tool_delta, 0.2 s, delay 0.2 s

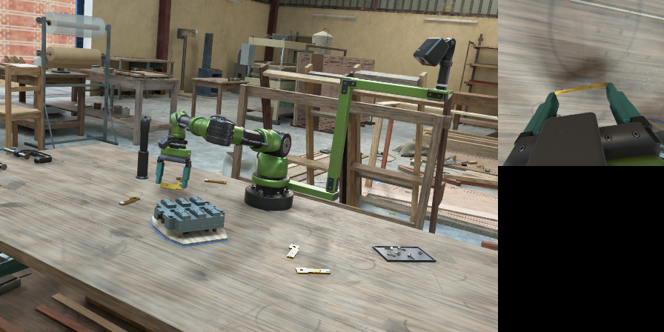R -219 489 1678, -5 98 -17, 97 1 -24, 85. Camera 532, 2 23 97, 99 -10 0

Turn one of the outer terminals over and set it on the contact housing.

R481501503500532507490
